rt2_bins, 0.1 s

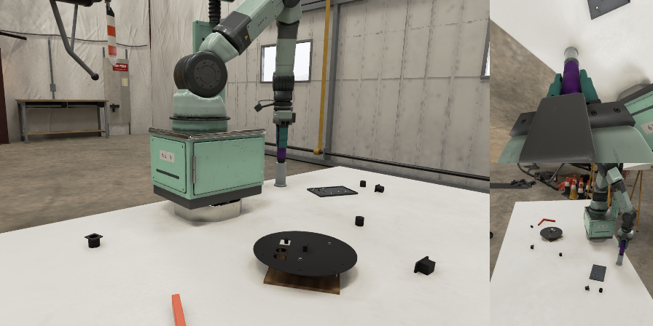R -79 381 918, 1 1 -100, 84 -55 0, 34. Camera 806 -572 1091, -74 65 -19, 66 75 2

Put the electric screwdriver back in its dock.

0 128 128 128 128 128 128 191
